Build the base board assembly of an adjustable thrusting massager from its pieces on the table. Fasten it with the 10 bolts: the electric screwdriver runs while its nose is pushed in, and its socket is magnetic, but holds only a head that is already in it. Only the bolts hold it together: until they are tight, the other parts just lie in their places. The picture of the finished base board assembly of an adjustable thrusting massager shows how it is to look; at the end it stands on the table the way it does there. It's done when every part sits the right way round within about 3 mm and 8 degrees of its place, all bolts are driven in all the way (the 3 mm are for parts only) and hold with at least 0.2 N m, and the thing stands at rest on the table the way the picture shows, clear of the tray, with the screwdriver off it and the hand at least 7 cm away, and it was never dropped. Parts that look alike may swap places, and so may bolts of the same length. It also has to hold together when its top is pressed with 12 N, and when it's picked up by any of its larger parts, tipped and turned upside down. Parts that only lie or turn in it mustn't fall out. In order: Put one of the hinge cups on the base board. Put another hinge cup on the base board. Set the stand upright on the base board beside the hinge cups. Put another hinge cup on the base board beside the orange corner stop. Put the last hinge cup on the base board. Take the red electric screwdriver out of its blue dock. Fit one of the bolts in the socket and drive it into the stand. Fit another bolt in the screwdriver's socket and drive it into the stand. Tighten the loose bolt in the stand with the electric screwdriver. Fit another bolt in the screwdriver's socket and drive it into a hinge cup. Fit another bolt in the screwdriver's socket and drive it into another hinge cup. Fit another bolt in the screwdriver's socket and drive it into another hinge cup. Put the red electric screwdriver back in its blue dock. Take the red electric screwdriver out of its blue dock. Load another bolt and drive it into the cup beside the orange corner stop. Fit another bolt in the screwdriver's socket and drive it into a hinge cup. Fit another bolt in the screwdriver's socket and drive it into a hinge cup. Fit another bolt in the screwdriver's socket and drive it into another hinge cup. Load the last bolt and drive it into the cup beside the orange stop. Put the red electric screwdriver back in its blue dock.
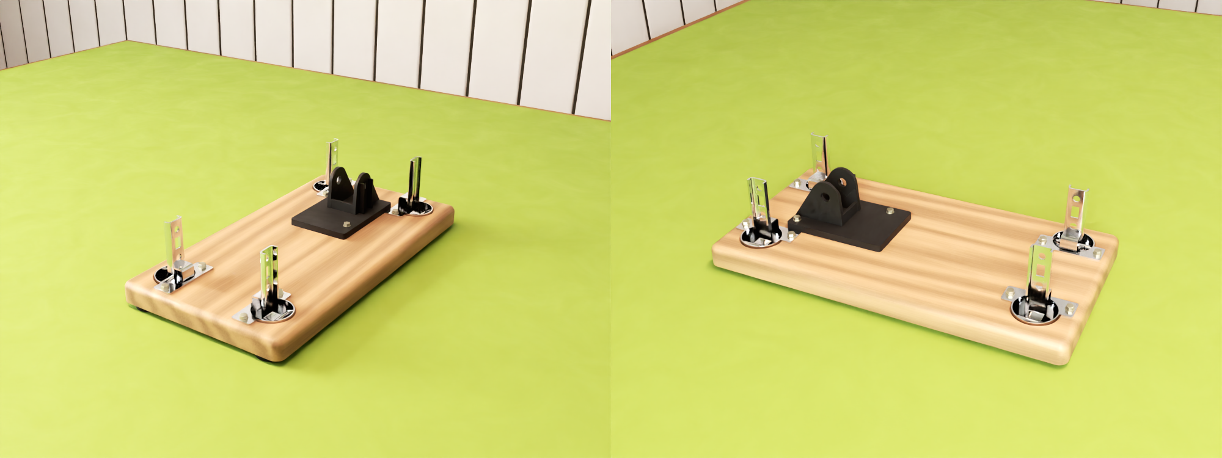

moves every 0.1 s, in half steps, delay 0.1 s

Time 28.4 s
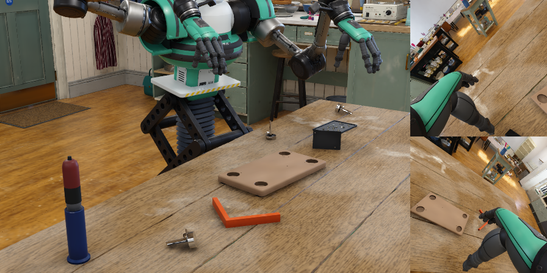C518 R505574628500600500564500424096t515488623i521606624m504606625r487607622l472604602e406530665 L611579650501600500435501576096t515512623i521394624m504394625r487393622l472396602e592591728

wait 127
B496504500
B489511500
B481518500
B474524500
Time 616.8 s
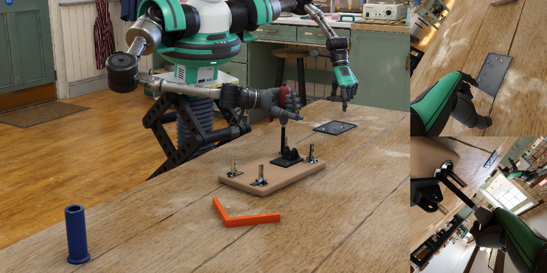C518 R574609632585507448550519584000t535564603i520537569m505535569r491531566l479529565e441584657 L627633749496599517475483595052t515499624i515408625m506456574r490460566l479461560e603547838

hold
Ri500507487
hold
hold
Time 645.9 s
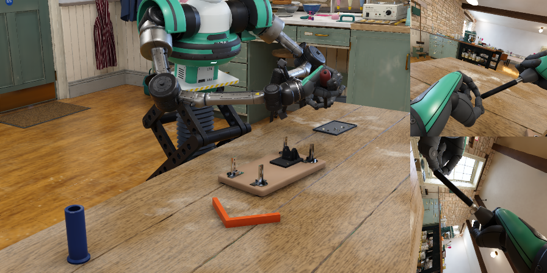C518 R607596647593518468536438570000t535564603i520537569m506536569r491531566l479529565e473601665 L600619680523551417406532493000t518460606i519447608m507456564r489458558l478459553e606601793

L502498499504518511500
Rm499507488 L504498500507526524500
L503498501507526528500
L503498501507524528500
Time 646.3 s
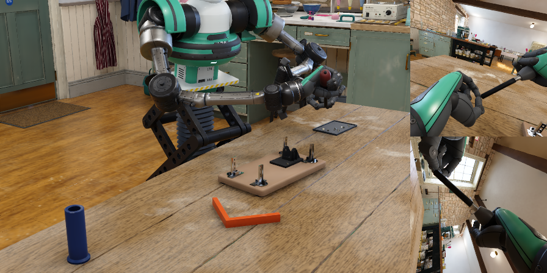C518 R607596647593517468536438570000t535564603i520537569m505536569r491531566l479529565e473601665 L600619680509555417403525506000t518460606i519447607m507456564r489458558l478459553e608598796

L503496501507524528500
L503496501508522526500
L503496501506518519500e515464519
L501498502501504502500
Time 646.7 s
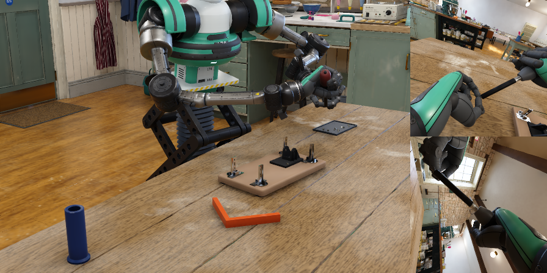C518 R607596647593517468536438570000t535564603i520537569m505536569r491531566l479529565e473601665 L600619680485559420403505523000t518460606i519447607m507456564r489458558l478459553e612590803

L498498501496488484500
Rm500507488 L496498500493480476500
Rl500511484 L495498498493478476500
L496498500493478476500
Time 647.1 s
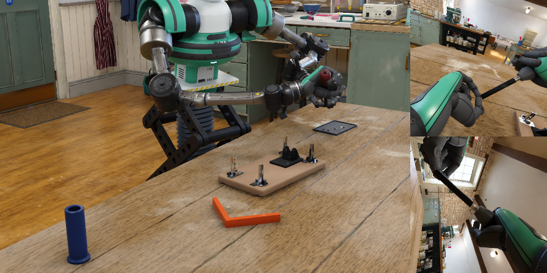C518 R607596647593518468536438570000t535564603i520537569m505536569r491531566l479529565e473601665 L600619680497557418402516515000t517460606i519447607m507456564r489458558l478459553e611592801

L496498500493480479500
L497498499495488487500
hold
hold
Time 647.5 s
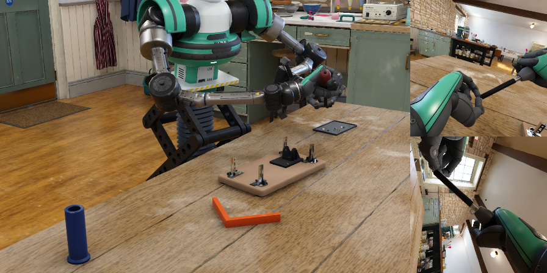C518 R607596646593518468536438570000t535564603i520537569m505536569r491531566l479529565e473601665 L600618680513554417404528503000t517460606i519447607m507456564r489458558l478459553e608598796

Rl499510484
hold
Lt500498500
Rl499510484 Li500503498m500500501
L501500502t500499500m499500502r500500501l501500501
L500502504i500502499m499500503r500500502e505494502
L502504508r500501502l501501502
L502506508m500500502r500501502
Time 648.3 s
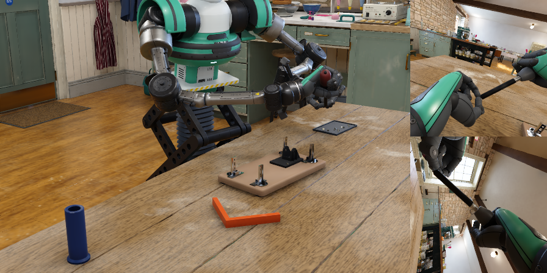C518 R607596647593518468536438570000t535564603i520537569m505536569r491531566l479529565e473601665 L600619680513554416404528503000t517460606i519447608m506456566r490458559l478459553e608598796

L501508511m500500502r500501502l500501502
L501510511i500501499m500500502
L501510511m500500502r500500501
Rl498510484 L501506506r500500501
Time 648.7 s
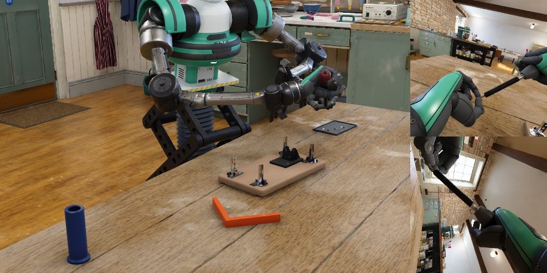C518 R607596647593517468536438570000t535564603i520537569m505536569r491531566l479529565e473601665 L600620682513554417404528503000t517460606i519447608m506456569r490459561l478461556e608598798

Ll501500501
Lm500500501r500500501
hold
Rl499510483 Lm500500501
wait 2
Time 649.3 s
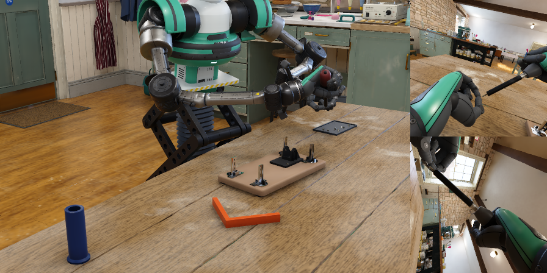C518 R607596647593517468536438570000t535564603i520537569m505536569r491531566l479529565e473601665 L601621683513554417404528503000t517459606i519447607m506456570r490459563l479461557e608597799

hold
hold
Rl499510483
hold
Rr498510485
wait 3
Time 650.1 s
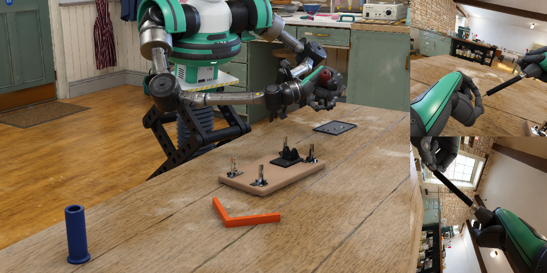C518 R607596647593517468536438570000t535564603i520537569m505536569r491531566l479529565e473601665 L601621683513554417404528503000t517459606i519447607m506456570r490459563l479461557e608597799

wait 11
Rr499510485
hold
hold
hold
hold
hold
hold
hold
hold
hold
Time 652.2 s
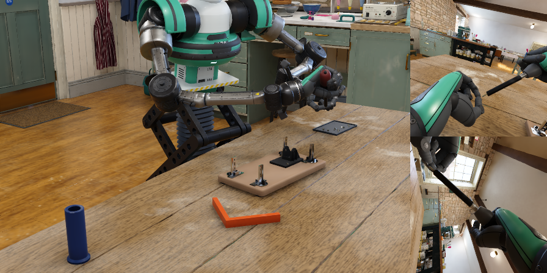C518 R607596647593517468536438570000t535564603i520537569m505536569r491531566l479529565e473601665 L601621683513554417404528503000t517459606i519447607m506456570r490459563l479461557e608597799

Rl500510482
R497490490 L502500508504502500500m500500501r500500501l500500501
R492476474m500508489 L506500519512506500500t500501500i500499501m500500502r500500502l500500502
R484470463490498503500 L514500533522510502500t500506500i499494500m500500502
R477474463476498507500l499510483 L521502545529514502500i499494500m500500502r500500502l500500502
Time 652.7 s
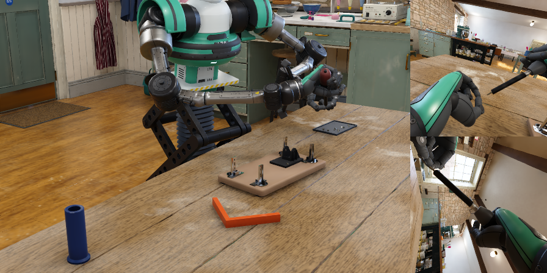C518 R606594644593517468536438570000t535564603i520537569m506536569r491531566l479529565e473600664 L601622684511557419404527506000t517459606i519447608m506457571r490459564l479461558e609596801

R471480466468498509500 L523502553531516501500t500505500i499495500m500500502
R472484470465496508500 L523504556533516502500t500506501i499495500
R473488472464496509500 L522502554533516502500i499495500
R474492471465498511500 L521502553533518502500t500507500i499494500
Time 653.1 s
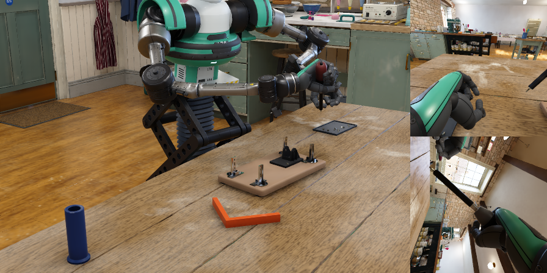C518 R601589637593514466537456582000t535564603i520537569m506536569r491531566l479529565e468592658 L606623695503574432405523522003t517467606i518440608m506457574r490459566l479461560e613584811

R474492471465498511500 L521504553535518501500t500504499
R474490474464496509500 L522506552535516501500t499506499i499495500
R473488472465496508500l499510483 L522506552533516502500i499495500
R473490472466496510500 L522508554534516504500t499506501i499494500
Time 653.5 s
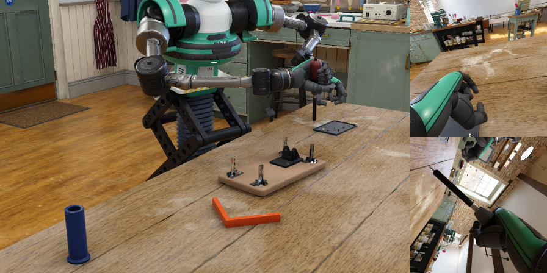C518 R595588630593511464537482591000t535564603i520537569m506536569r491531566l479529565e464585654 L610625707495588453409515538013t517473606i517433608m506457574r490459566l479461560e614571820

R473492472465498511500 L522506554536516503500
R473496472464498509500 L522504552535518501500t499506501i499495500
R477516476470498508500 L521504550533518502500t500504500i500495500
R486546483481498506500 L521508550533516502500t499506503i499494503
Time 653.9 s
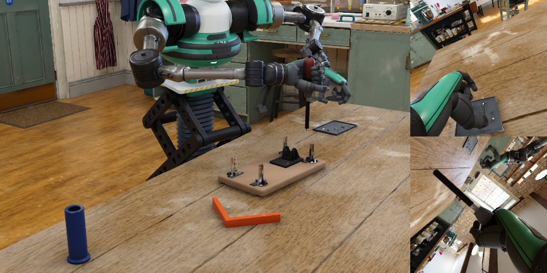C518 R590586624593506464536509593000t535564603i520537569m506536569r491531566l479529565e460579652 L615627719490597477414503551023t516480607i516427608m506457574r490459566l479461560e612563826

R493562492491498505500m499507488 L520508551535516501500t500504501i500496501
R499564498 L520508551533516502500t499506506i499494506
R500552500 L514514540526512501500
R499540503 L507526524516508500500t499507510i499492512
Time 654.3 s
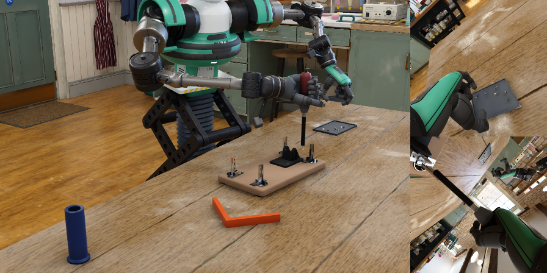C518 R588598622593506464534518592000t535564603i520537569m505536569r491531566l479529565e461583654 L619629731487599503421488560033t516486610i516420611m506457574r490459566l479461560e611559829

R498522501m500507488 L501526511t500509511i500491511
L500514504503500501500t500508509
R500500500 Lt501504504
Lt502501501
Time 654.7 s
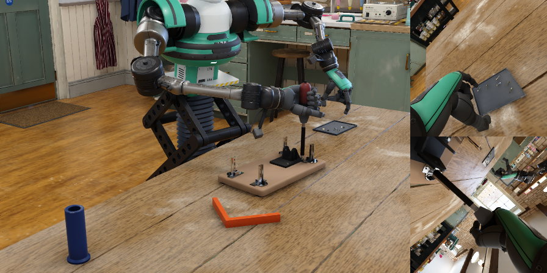C518 R588604622593505464534518592000t535564603i520537569m505536569r491531566l479529565e461586655 L620633735487599511423483561050t515497623i515408624m506457574r490459566l479461560e611560828

L500498500t502501500
Lt499501500
hold
hold
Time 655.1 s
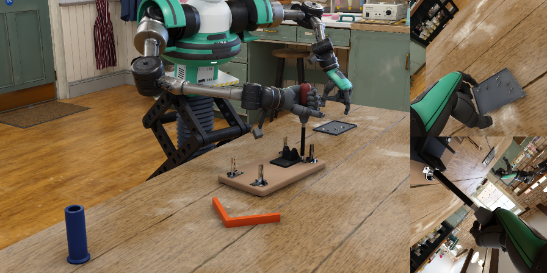C518 R588604622593506464534518592000t535564603i520537569m505536569r491531566l479529565e462586655 L620633735487599511423483561051t516499624i515408625m506457574r490459566l479461560e611560828

hold
hold
hold
hold
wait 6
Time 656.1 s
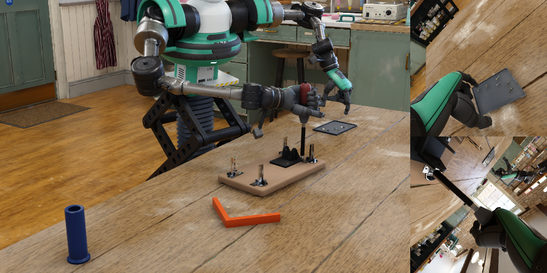C518 R588604622593506464534518592000t535564603i520537569m505536569r491531566l479529565e462586655 L620633735487599511423483561051t515499624i515408625m506457574r490459566l479461560e611560828

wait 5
Rr498510485
Rl498510484
hold
hold
hold
Rl499510483
hold
hold
hold
Rl499510483
hold
hold
hold
Ri500507488
hold
hold
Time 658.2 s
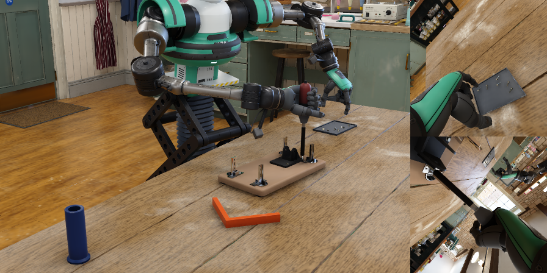C518 R588604622593506464534518592000t535564603i520537569m505536569r491531566l479529565e462586655 L620633735487599511423483561051t515499624i515408625m506457574r490459566l479461560e611560828

hold
Rr499510485
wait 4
R503498501i501507488
R509498500
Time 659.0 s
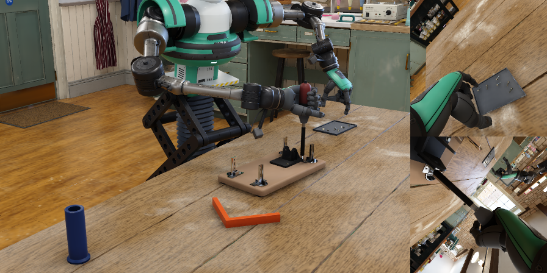C518 R588604622593506464534518592000t535564603i520537569m505536569r491531566l479529565e462586655 L620633735487599511423483561051t515499624i515408625m506457574r490459566l479461560e611560828

R512500498
R509502495
R503502498
R500502500l500510483
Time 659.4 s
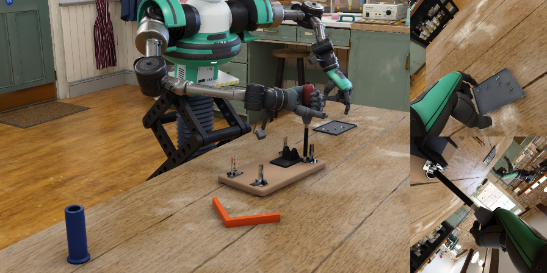C518 R590605621593506464534518592000t535564603i520537569m505536569r491531566l479529565e464586655 L620633735487599511423483561051t515499624i515408625m506457574r490459566l479461560e611560828

hold
R500502500
R500502500l499510483
R500504500
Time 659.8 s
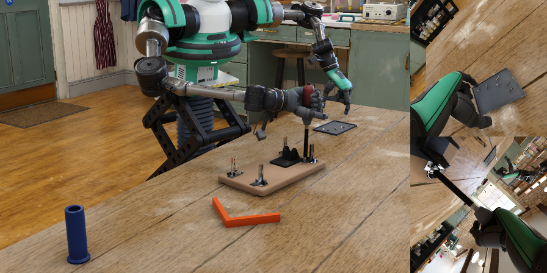C518 R590605621593506464534518592000t535564603i520537569m505536569r491531566l479529565e464586655 L620633735487599511423483561051t515499624i515408625m506457574r490459566l479461560e611560828

hold
hold
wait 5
R497500499l499510483
R496496500i501507489
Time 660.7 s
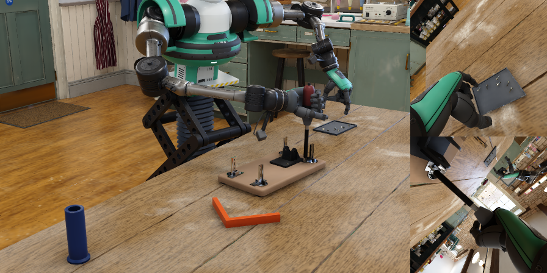C518 R590605621593506464534518592000t535564603i520537569m505536569r491531566l479529565e465586655 L620633735487599511423483561051t515499624i515408625m506457574r490459566l479461560e611560828

R495494498
R497494499
R500496500
R501500502
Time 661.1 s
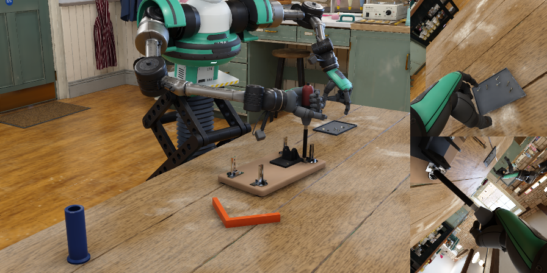C518 R589605621593506464534518592000t535564603i520537569m505536569r491531566l479529565e464586655 L620633734487599511423483561051t515499624i515408625m506457574r490459566l479461560e611560828

R501502502
R500502500
R498502501
Ri501507488
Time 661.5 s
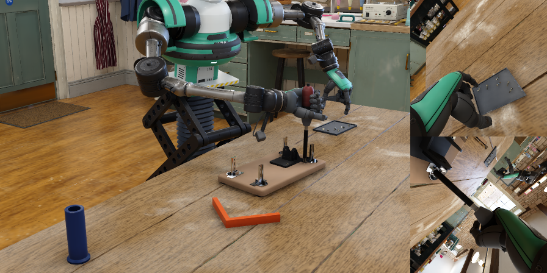C518 R589606621593506464534518592000t535564603i520537569m505536569r491531566l479529565e464587655 L620633735487599511423483561051t515499624i515408625m506457574r490459566l479461560e611560828

hold
hold
R500498500
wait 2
R498500501
R498502501
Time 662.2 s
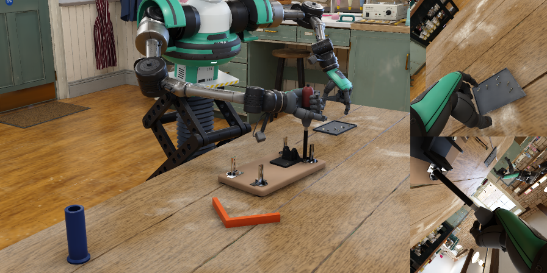C518 R589606621593506464534518592000t535564603i520537569m505536569r491531566l479529565e464587655 L620633735487599511423483561051t515499624i515408625m506457574r490459566l479461560e611560828

R498502501
R500502500
R500502500
R501502502
